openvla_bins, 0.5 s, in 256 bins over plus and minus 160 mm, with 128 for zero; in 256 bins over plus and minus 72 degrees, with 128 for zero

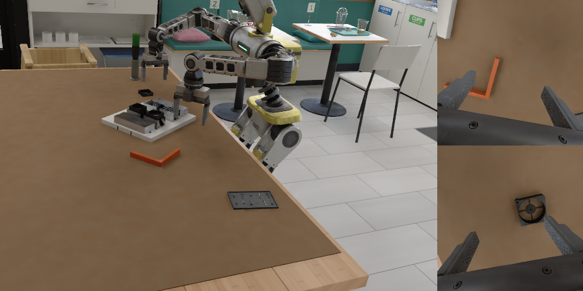R -308 -323 2255, -10 89 44, -85 15 -51, 100. L -102 -98 1683, -11 89 44, 92 26 -29, 100. Base. Camera 818, 11 -89 -44

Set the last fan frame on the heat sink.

128 128 128 128 128 128 233 128 128 128 128 128 128 233 164 128 128
